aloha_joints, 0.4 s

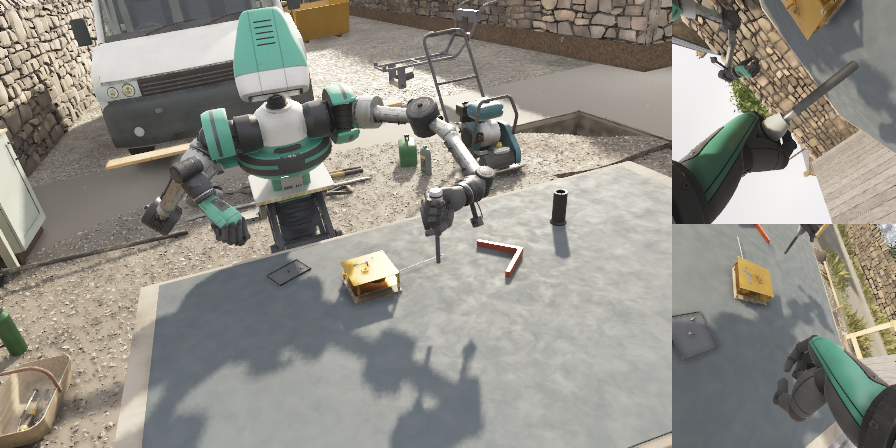R joints 49 45 -15 115 68 -100 -16, 493 -232 964, 1 -17 -99, 62 77 -13, 3, tips 17 34 106, 18 60 108, 7 43 74, -10 40 66, -21 39 59. L joints 105 43 -120 50 26 64 -21, 725 227 1003, 87 -50 -2, 50 86 6, 0, tips 35 -65 101, 20 -38 68, 6 -37 68, -9 -32 64, -22 -31 61. Torso joints 202. Base. Camera 1609 -162 1563, -87 16 -47, 26 96 -14
[1.830, 0.750, -2.099, 0.879, 0.453, 1.121, -0.364, 0.00, 0.035, -0.065, 0.101, 0.020, -0.038, 0.068, 0.006, -0.037, 0.068, -0.009, -0.032, 0.064, -0.022, -0.031, 0.061, 0.847, 0.791, -0.263, 2.000, 1.184, -1.737, -0.279, 0.03, 0.017, 0.034, 0.106, 0.018, 0.060, 0.108, 0.007, 0.043, 0.074, -0.010, 0.040, 0.066, -0.021, 0.039, 0.059, 0.202, 0.000, 0.000, 0.000]

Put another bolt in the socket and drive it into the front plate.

[1.834, 0.751, -2.102, 0.881, 0.451, 1.119, -0.359, 0.00, 0.034, -0.069, 0.100, 0.022, -0.044, 0.056, 0.006, -0.044, 0.057, -0.010, -0.041, 0.055, -0.023, -0.042, 0.048, 0.910, 0.735, -0.386, 1.984, 1.220, -1.770, -0.489, 0.03, 0.018, 0.034, 0.106, 0.018, 0.060, 0.108, 0.007, 0.043, 0.074, -0.010, 0.040, 0.066, -0.021, 0.039, 0.059, 0.202, 0.000, 0.000, 0.000]
